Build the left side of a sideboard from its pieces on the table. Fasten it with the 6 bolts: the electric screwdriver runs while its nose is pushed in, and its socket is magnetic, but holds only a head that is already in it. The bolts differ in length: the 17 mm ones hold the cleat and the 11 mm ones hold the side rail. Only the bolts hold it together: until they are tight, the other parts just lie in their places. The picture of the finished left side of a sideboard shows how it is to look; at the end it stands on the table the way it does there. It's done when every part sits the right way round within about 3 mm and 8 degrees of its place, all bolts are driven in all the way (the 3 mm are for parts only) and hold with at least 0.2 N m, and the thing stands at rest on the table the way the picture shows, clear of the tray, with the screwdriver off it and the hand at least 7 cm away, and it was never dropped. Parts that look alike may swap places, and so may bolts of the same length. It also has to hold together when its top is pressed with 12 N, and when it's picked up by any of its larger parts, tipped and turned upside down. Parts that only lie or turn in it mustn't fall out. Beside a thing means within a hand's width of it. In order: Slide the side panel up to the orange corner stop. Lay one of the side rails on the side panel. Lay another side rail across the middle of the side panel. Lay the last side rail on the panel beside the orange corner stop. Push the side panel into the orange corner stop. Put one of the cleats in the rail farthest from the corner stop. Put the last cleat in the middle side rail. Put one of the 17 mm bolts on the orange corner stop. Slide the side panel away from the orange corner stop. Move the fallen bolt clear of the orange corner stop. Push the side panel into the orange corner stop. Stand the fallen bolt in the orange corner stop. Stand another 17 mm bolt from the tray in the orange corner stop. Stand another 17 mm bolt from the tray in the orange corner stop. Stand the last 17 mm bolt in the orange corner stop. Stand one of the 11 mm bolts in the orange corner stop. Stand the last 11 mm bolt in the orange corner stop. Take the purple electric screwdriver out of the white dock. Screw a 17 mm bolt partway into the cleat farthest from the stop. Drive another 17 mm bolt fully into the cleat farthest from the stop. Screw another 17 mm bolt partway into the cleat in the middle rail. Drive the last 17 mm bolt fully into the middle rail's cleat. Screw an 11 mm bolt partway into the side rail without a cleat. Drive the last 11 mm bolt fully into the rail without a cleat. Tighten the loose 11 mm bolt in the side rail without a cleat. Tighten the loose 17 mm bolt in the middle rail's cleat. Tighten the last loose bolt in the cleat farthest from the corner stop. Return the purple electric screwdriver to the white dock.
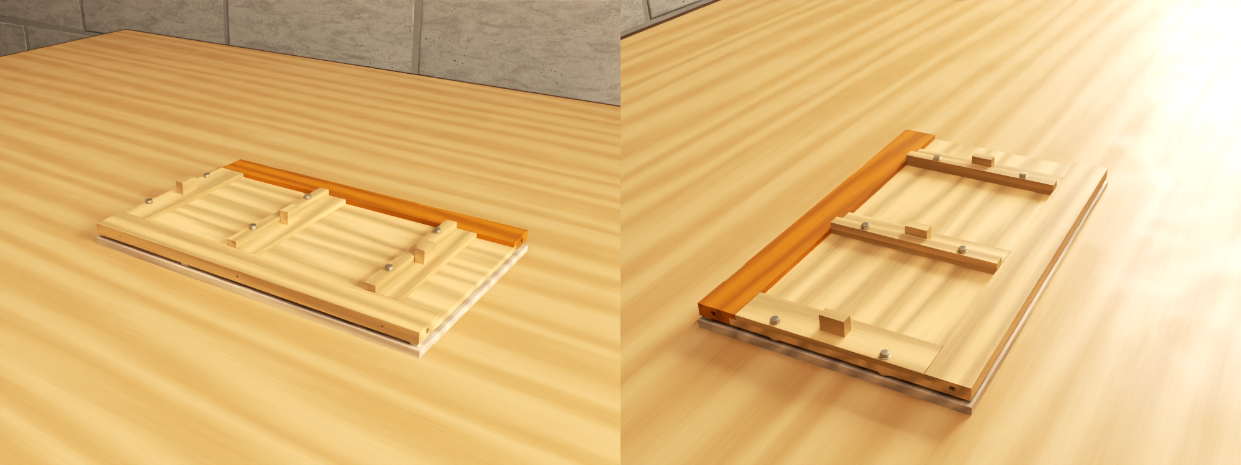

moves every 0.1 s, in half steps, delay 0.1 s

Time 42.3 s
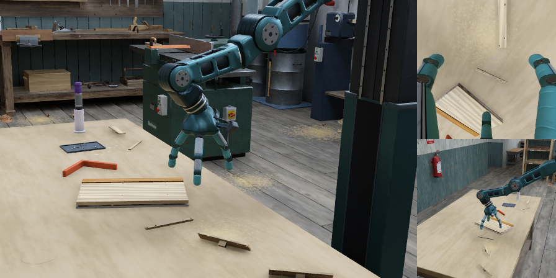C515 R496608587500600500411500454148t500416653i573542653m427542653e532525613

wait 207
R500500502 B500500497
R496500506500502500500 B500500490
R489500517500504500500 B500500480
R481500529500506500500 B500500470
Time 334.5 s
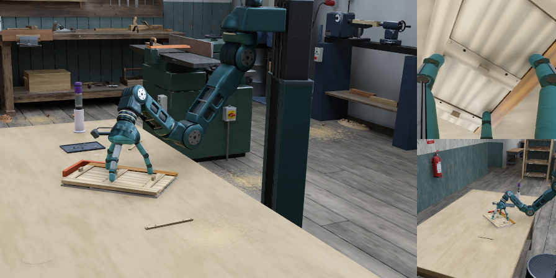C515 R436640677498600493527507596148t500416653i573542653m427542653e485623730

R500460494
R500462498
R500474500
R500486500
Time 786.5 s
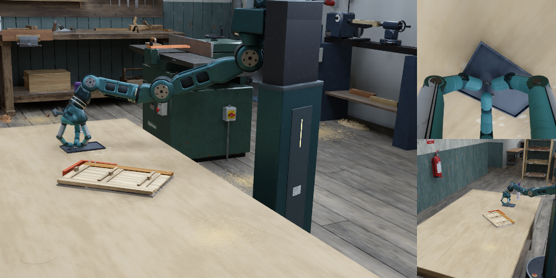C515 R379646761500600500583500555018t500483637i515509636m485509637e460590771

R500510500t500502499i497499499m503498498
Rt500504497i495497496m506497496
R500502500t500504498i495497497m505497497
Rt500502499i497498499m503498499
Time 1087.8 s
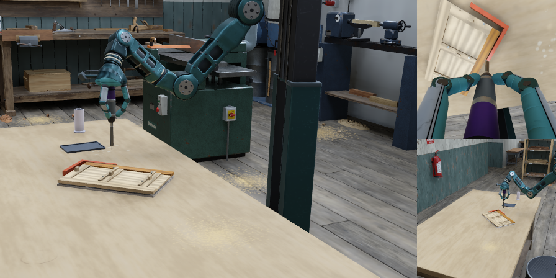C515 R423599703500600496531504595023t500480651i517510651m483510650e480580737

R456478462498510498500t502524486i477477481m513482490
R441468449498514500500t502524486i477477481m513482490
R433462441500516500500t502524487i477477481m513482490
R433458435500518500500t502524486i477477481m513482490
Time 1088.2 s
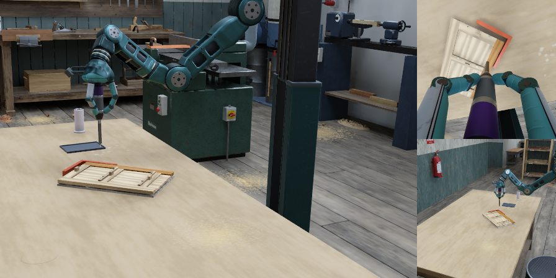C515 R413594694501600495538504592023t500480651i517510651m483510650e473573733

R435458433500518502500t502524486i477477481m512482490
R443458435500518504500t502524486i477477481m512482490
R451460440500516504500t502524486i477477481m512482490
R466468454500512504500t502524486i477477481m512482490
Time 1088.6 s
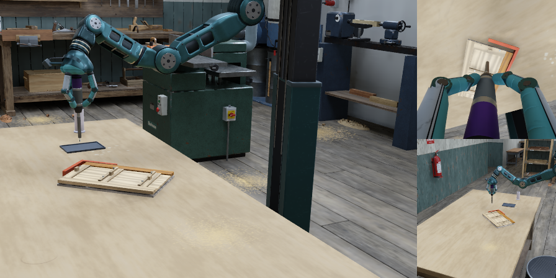C515 R400586680501600496550503587023t500480651i517510651m483510650e464557724

R478478469t502524486i477477481m512482490
R489488485498504502500t502524487i477477481m512482490
R496494496498502502500t502524487i477477481m512482490
Rt502524487i477477481m512482490
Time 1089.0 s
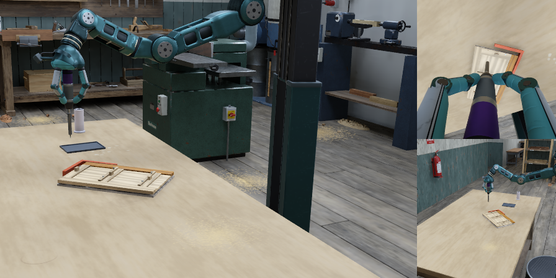C515 R396583675500600496554503584023t500480651i517510651m483510650e461547719

Rt502524486i477477481m512482490
Rt502524486i477477481m512482490
Rt502524486i477477481m512482490
R502504500t502524487i477477481m512482491
R502516500t502524487i477477481m512482490e500518500
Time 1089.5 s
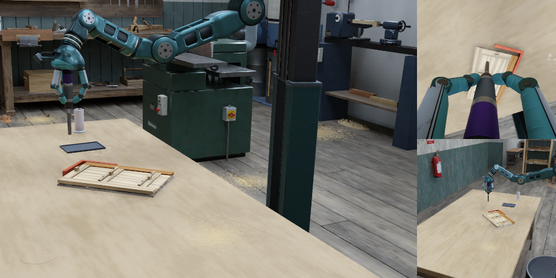C515 R396583675499600496554504584023t500480651i517510651m483510650e461547719

R500532500t502524487i477477481m512482490e500536498
R500548500t502524486i477477481m512482490e498550498
R500554500t502524486i477477481m512482490e498558500
R500562500t502524486i477477481m512482490e498564500
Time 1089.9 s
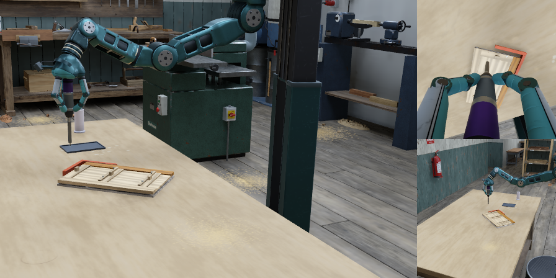C515 R396591675499600496554504584023t500480651i517510651m483510650e462554719

R500562500t502524487i477477481m512482491e498568498
R500558500t502524487i477477481m512482490e496568498
R500548500t502524487i477477481m512482491e494562496
R500536500t502524486i477477481m512482490e494550496
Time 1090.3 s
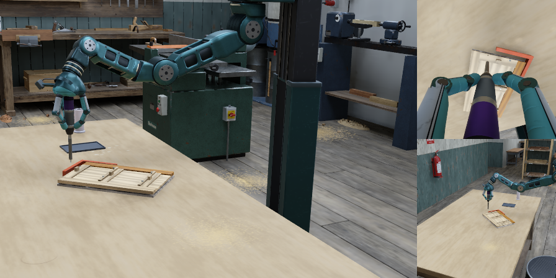C515 R396604675499600496554504584023t500480651i517510651m483510650e462566719

R500520500t502524486i477477481m512482490e492536496
Rt502524486i477477481m512482490
Rt502524487i477477481m512482491
Rt502524487i477477481m512482491
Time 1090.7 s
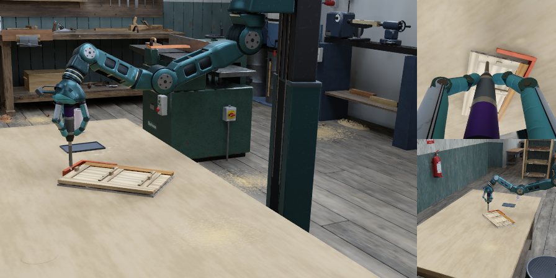C515 R396608675499600496554504584023t500480651i517510651m483510650e462573719

Rt502524487i477477481m512482491
Rt502524486i477477481m512482490
Rt502524486i477477481m512482490
Rt502524487i477477481m512482490
Rt502524487i477477481m512482490
Rt502524487i477477481m512482490
Rt502524486i477477481m512482490
Rt502524486i477477481m512482490
Rt502524487i477477481m512482490
Rt502524487i477477481m512482490
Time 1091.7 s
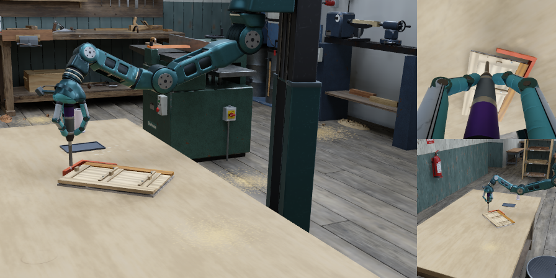C515 R396608675499600496554504584023t500480651i517510651m483510650e462573719

Rt502524487i477477481m512482490
Rt502524486i477477481m512482490
Rt502524486i477477481m512482490
Rt502524487i477477481m512482490
Rt502524487i477477481m512482490
Rt502524487i477477481m512482490
Rt502524487i477477481m512482490
Rt502524486i477477481m512482490
Rt502524486i477477481m512482490
Rt502524487i477477481m512482490
Rt502524487i477477481m512482490
Rt502524487i477477481m512482490
Rt502524487i477477481m512482490
Rt502524487i477477481m512482491
Rt502524487i477477481m512482491
Rt502524486i477477481m512482490
Rt502524486i477477481m512482490
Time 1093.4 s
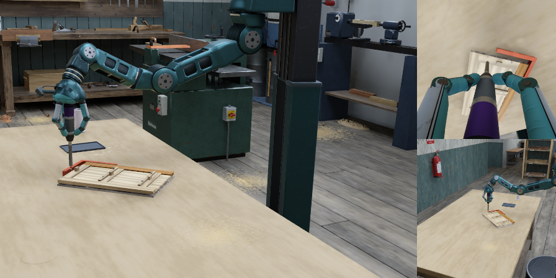C515 R396608675499600496554504584023t500480651i517510651m483510650e462573719

Rt502524487i477477481m512482490
Rt502524487i477477481m512482490
Rt502524487i477477481m512482490
Rt502524487i477477481m512482490
Rt502524487i477477481m512482490
Rt502524487i477477481m512482490
Rt502524487i477477481m512482490
Rt502524487i477477481m512482490
R498500500t502524487i477477481m512482490
R496504500t502524487i477477481m512482490
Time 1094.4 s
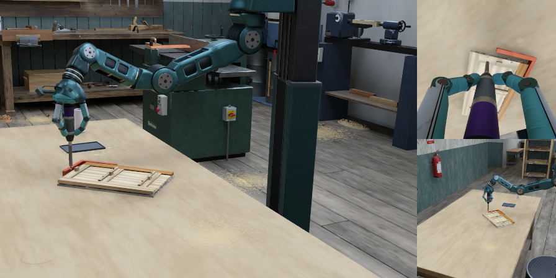C515 R396608675499600496554504584023t500480651i517510651m483510650e462573719

R492508500t502524487i477477481m512482490
R488512501t502524487i477477481m512482490
R490512502t502524487i477477481m512482490
R494510502t502524487i477477481m512482490
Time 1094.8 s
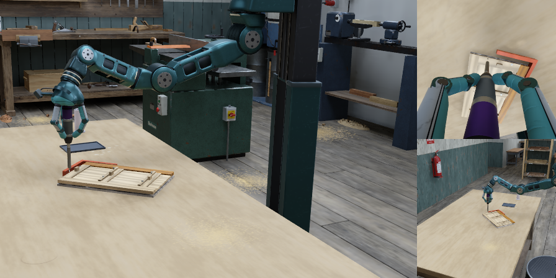C515 R394610675500600496554504584023t500480651i517510651m483510650e461571719

R498510500t502524487i477477481m512482490
R500510500t502524487i477477481m512482490
R502510500t502524487i477477481m512482490
R504510502t502524487i477477481m512482490
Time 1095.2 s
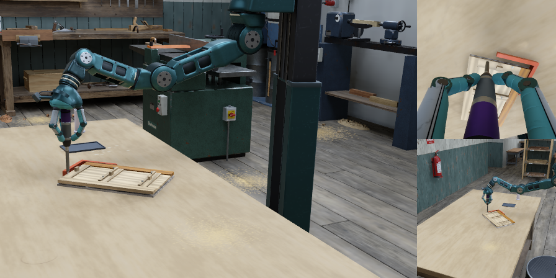C515 R393613675499600496554504584023t500480651i517510651m483510650e461571719

R502508502t502524487i477477481m512482490
R502508500t502524487i477477481m512482490
R502508500t502523487i477477481m512482490
R502508500t502523487i477477481m512482490
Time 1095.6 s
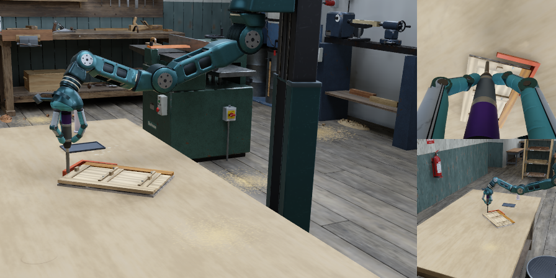C515 R393614675499600496554504584022t500480651i517510650m483510650e461572720

Rt502524487i477477481m512482491
Rt502524487i477477481m512482491
Rt502524487i477477481m512482491
Rt502523487i477477481m512482490
Rt502523487i477477481m512482490
Rt502524487i477477481m512482491
Rt502524487i477477481m512482491
Rt502524487i477477481m512482491
Rt502523487i477477481m512482490
Rt502523487i477477481m512482490
Rt502524487i477477481m512482491
Rt502524487i477477481m512482491
Rt502524487i477477481m512482491
Rt502523487i477477481m512482490
R502510500t502523487i477477481m512482490
R502512500t502524487i477477481m512482491
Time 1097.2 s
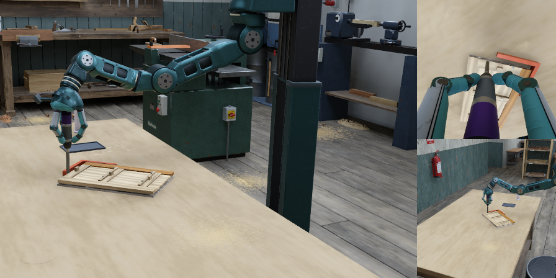C515 R393614675499600496554504584022t500480651i517510650m483510650e461573720

R502512500t502524487i477477481m512482491
R502512500t502524487i477477481m512482491
R500514500t502523487i477477481m512482491
Rt502523487i477477481m512482491
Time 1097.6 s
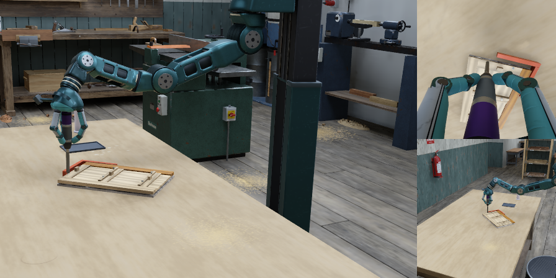C515 R393615675498600496554505584022t500480651i517510650m483510650e462573720

Rt502524487i477477481m512482491
R502514500t502524487i477477481m512482491
Rt502523487i477477481m512482491
Rt502523487i477477481m512482490
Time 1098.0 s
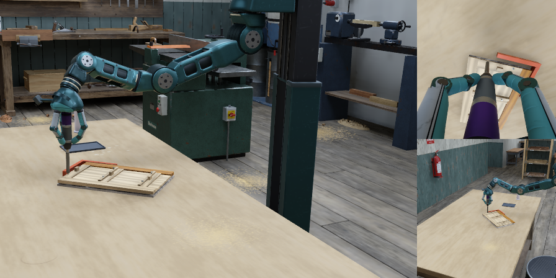C515 R393615675499600496554505584022t500480651i517510650m483510650e461573720

Rt502523487i477477481m512482491
R502514500t502524487i477477481m512482491
R502516500t502523487i477477481m512482491
Rt502523487i477477481m512482490
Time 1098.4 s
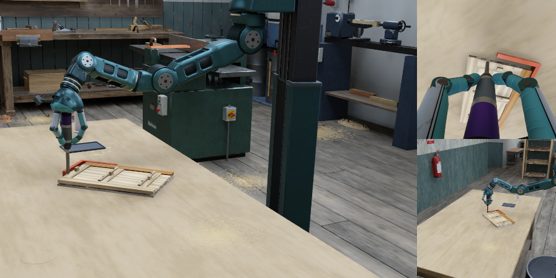C515 R393615675498600496554505584022t500480651i517510650m483510650e462573720

Rt502523487i477477481m512482491
Rt502523487i477477481m512482491
Rt502523487i477477481m512482491
Rt502523487i477477481m512482491
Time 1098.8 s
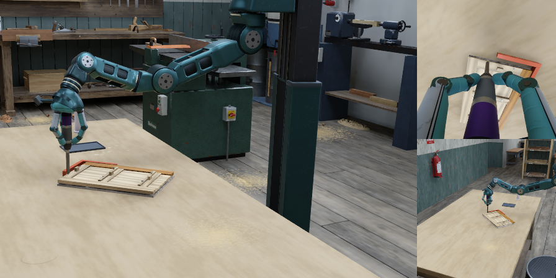C515 R393615675498600496554505584022t500480651i517510650m483510650e462573720

Rt502523487i477477481m512482491
Rt502523487i477477481m512482491
R500516500t502523487i477477481m512482491
Rt502523487i477477481m512482491
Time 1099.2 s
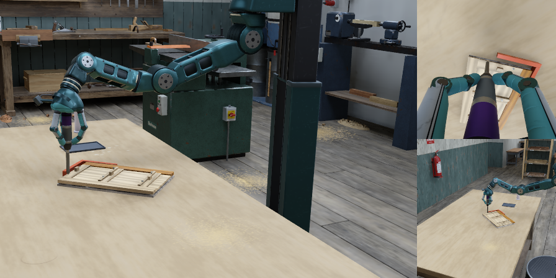C515 R393616675498600496554505584022t500480651i517510650m483510650e462573720

R502514500t502523487i477477481m512482491
Rt502523487i477477481m512482490
Rt502523488i477477481m512482491
Rt502523488i477477481m512482491
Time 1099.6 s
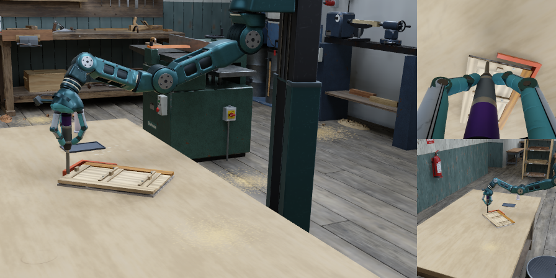C515 R393616675498600496554505584022t500480651i517510650m483510650e462573720

Rt502523488i477477481m512482491
Rt502523487i477477480m512482490
R502516500t502523487i477477481m512482491
Rt502523487i477477481m512482491
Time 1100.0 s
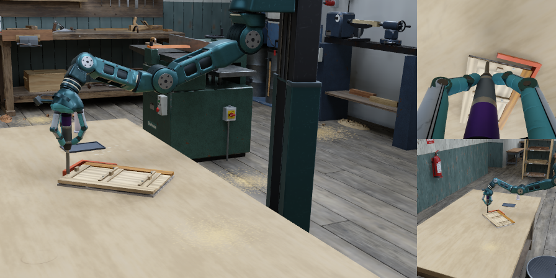C515 R393616675498600496554505584022t500480651i517510650m483510650e462573720

Rt502523487i477477481m512482490
Rt502523487i477477481m512482490
R502516500t502523487i477477481m512482490
Rt502523487i477477481m512482491
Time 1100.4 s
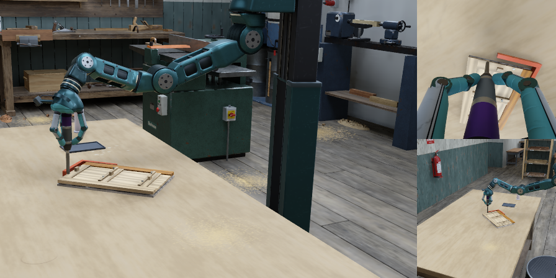C515 R393616675498600496554505584022t500480651i517510650m483510650e462573720

Rt502523488i477477481m512482491
Rt502523488i477477481m512482491
Rt502523488i477477481m512482491
R502516500t502523487i477477481m512482490
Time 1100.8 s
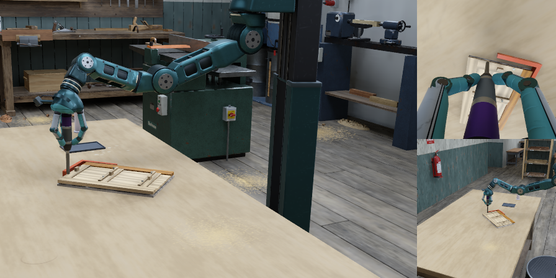C515 R393616675498600496554505584022t500480651i517510650m483510650e462573720

Rt502523487i477477481m512482490
Rt502523487i477477481m512482491
Rt502523487i477477481m512482491
Rt502523487i477477481m512482490
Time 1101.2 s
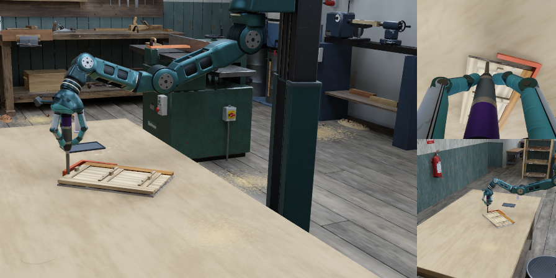C515 R393616675498600496554505584022t500480651i517510650m483510650e462573720

R502516500t502523487i477477481m512482490
Rt502523487i477477481m512482490
Rt502523487i477477481m512482491
Rt502523488i477477481m512482491
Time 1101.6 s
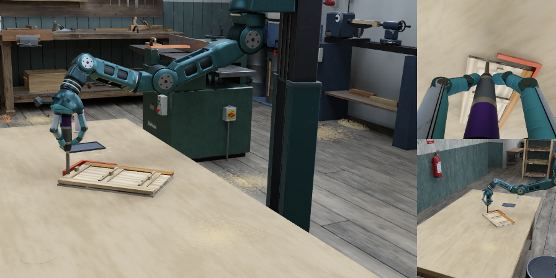C515 R393616675498600496554505584022t500480651i516510650m483510650e462573720

R502516500t502525486i477477481m513482490
Rt502523487i477477481m513482490
Rt502523487i477477481m513482490
Rt502523487i477477481m513482490
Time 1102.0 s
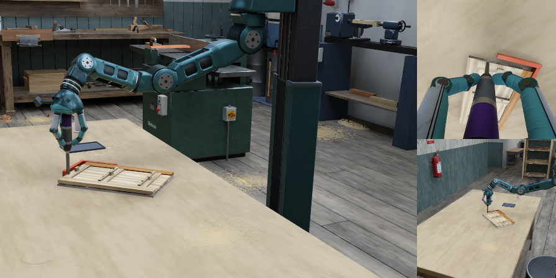C515 R393616675498600496554505584023t500480651i516509650m483510650e462573720

Rt502524487i478477481m513482490
Rt502524487i478477481m513482490
Rt502523487i478478481m513482490
Rt502523487i478478481m513482490
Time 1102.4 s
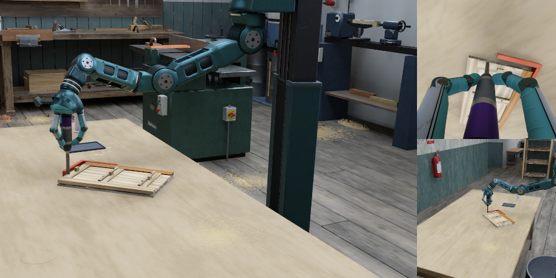C515 R393616675498600496554505584023t500480651i516509650m483510650e462573720

Rt502524487i478478482m513482490
Rt502524487i478478482m513482490
Rt502523487i478478482m513482490
Rt502523487i478478482m513482490
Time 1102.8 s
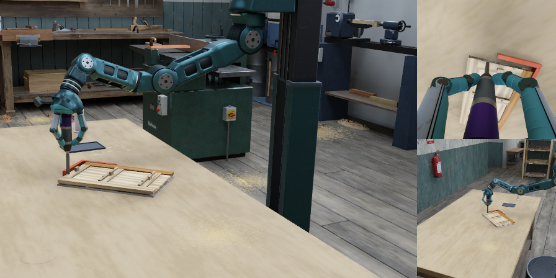C515 R393616675498600496554505584023t500480651i516509650m483510650e462573720

Rt502524487i478478482m513482490
R502518500t502524487i478478482m513482490
Rt502523487i478478482m513482490
R502516500t502523487i478478482m514481490
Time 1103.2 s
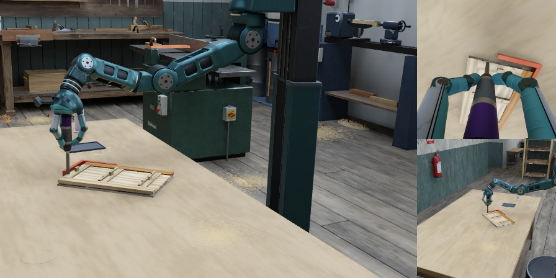C515 R393616675498600496554505584023t500480651i516509650m483510650e462573720

Rt502524487i478478482m514481490
Rt502524487i478478482m514481490
Rt502524487i478478482m514481490
Rt502523487i478478482m514481490
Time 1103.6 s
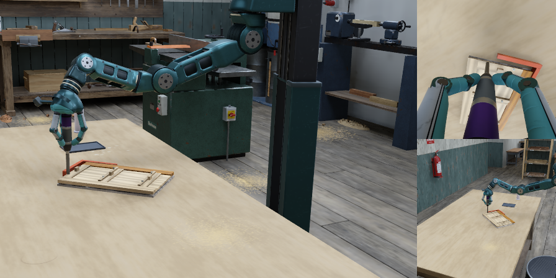C515 R393616675498600496554505584023t500480651i516509650m483510650e462573720

Rt502523487i478478482m514481489
Rt502524487i478478482m514481489
Rt502524486i478478482m514481489
Rt502524487i478478482m514481489
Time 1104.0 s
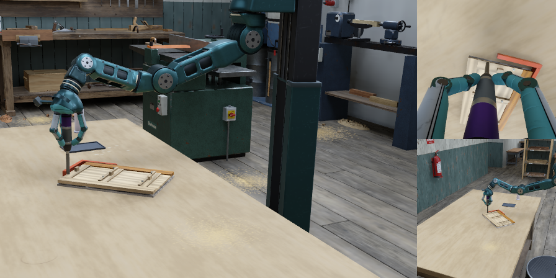C515 R393616675498600496554505584023t500480651i516509650m483510650e462573720

Rt502523487i478478482m514481489
Rt502523487i478478482m514481489
Rt502524487i478478482m514481489
Rt502524487i478478483m514481490
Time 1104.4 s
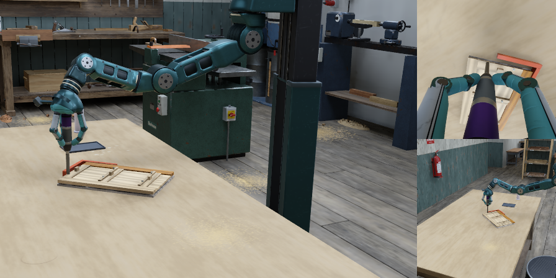C515 R393616675498600496554505584023t500480651i516509650m483510650e462573720

Rt502524487i478478482m514481489
Rt502523487i478478482m514481489
Rt502523487i478478482m514481489
R498472498t502524487i478478483m514481490
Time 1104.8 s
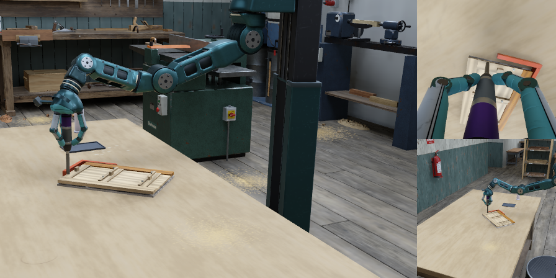C515 R393616675498600496554505584023t500480651i516509650m483510650e462573720

R488376491t502524487i478478483m514481490
R483332487t502524486i478478482m514481489
R490382495t502525485i478478482m514481488
R502464502t502525486i478478482m514481489
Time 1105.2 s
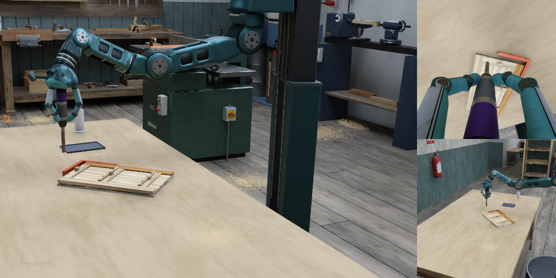C515 R391594673499600496554504584023t500480651i516509650m483510650e458560718

Rt502525486i478478482m514481489
Rt502524486i478478482m514481489
Rt502524486i478478482m514481488
Rt502524486i478478482m514481489
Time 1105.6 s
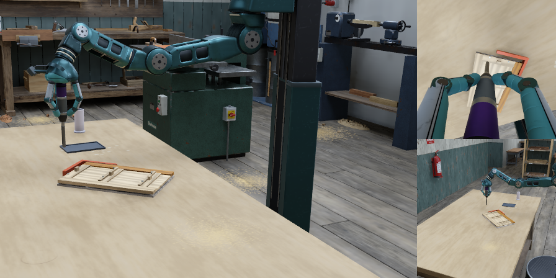C515 R391593673500600496554504584023t500480651i516509650m483510650e457557717

Rt502525486i478478482m514481489
Rt502525486i478478483m514481489
Rt502524486i478479482m514481488
Rt502524486i478479482m514481488
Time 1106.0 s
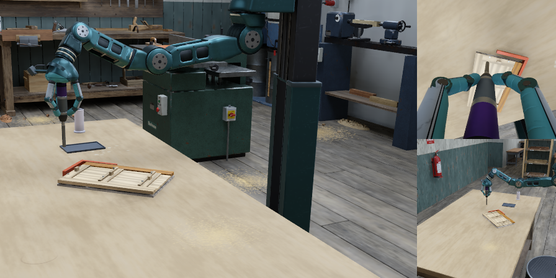C515 R391593673499600496554504584023t500480651i516509650m483510650e457556717

Rt502524486i478479482m514481488
Rt502525486i478479483m514481489
Rt502525486i478479483m515480489
Rt502525486i478479482m515480488
Rt502524486i478479482m515480488
Rt502524486i478479482m515480488
Rt502525486i478479482m515480488
Rt502525486i478479483m515480489
Rt502525486i478479482m515480488
Rt502524486i478479482m515480488
Rt502524486i478479483m515480488
Rt502525486i479479483m515480488
Rt502525486i479479483m515480488
Rt501525486i479479483m515480488
Rt501524486i479479483m515480488
Rt501524486i479479483m515480488
Rt501525486i479479483m515480488
Rt501525486i479479483m515480488
Rt501525486i479479483m515480488
Rt501524486i479479483m515480488
Rt501524486i479479483m515480488
Rt501525486i479479483m515480488
Rt501525486i479479483m515480488
Rt501525486i479479483m515480488
Rt501524486i479479483m515480488
Rt501524486i479479483m515480488
Rt501525486i479479483m515480488
Rt501525486i479479483m515480488
Rt501525486i479479483m515480488
Rt501524486i479479483m515480488
Rt501524486i479479483m515480487
Rt501525486i479479483m515480487
R502502506t501525486i479479483m515479488
R503508514t501524486i479479483m515480488
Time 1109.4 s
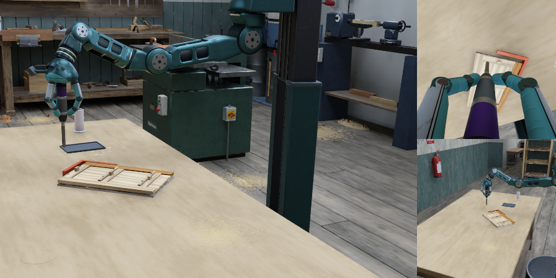C515 R391593673499600496554504584023t500480651i516509650m483510650e457557717

R507522530t501524486i479479483m515479487
R514532541t501524486i479479483m515479487
R521542555t501525486i479480483m515479487
R525546561t501525486i479480483m515479487
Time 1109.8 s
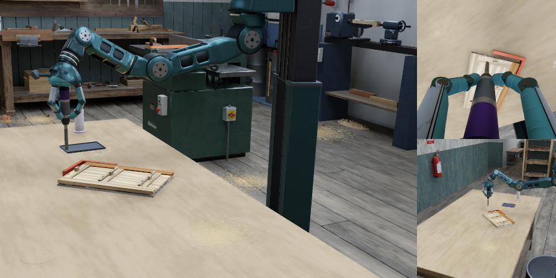C515 R392597678499600496554504584023t500480651i516509650m483510650e458565720

R527544559t501524486i479480483m515479487
R527538551t501524486i479480483m515479487
R522526537t501524486i479480483m515479487
R517518523502500498500t501525486i479480484m515479488
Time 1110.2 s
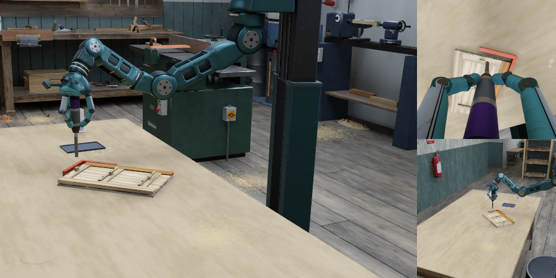C515 R398606690499600496554504584023t500480651i516509650m483510650e462580728

R508506510t501525486i479480484m515479488
Rt501524486i479480483m515479487
Rt501524486i479480483m516479487
Rt501524486i479480483m516479487
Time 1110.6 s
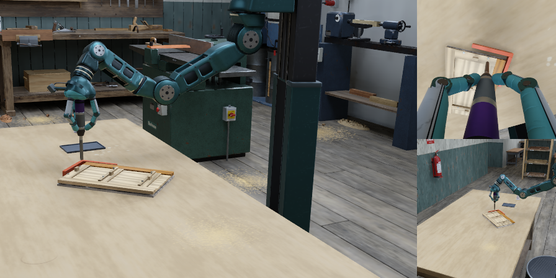C515 R400609693500600496554503584023t500480651i516509650m483510650e464584729

Rt501525486i479480483m515479487
Rt501525486i479480483m516479487
Rt501524486i479480483m516479487
Rt501524486i479480483m516479487
Rt501524486i479480483m516479487
R502498502t501525486i479480483m516479487
Rt501525486i479480483m516479487
Rt501524486i479480483m516479487
R500498500t501524486i479480483m516479487
